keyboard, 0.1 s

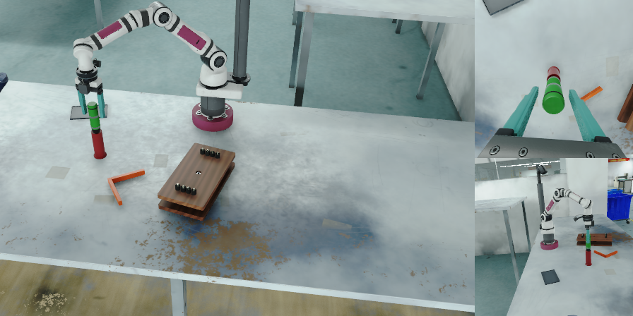R -467 1000 1512, 0 100 0, 96 0 -28, 58. Camera 1191, 2 62 79, 100 -4 0

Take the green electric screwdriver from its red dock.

> f10
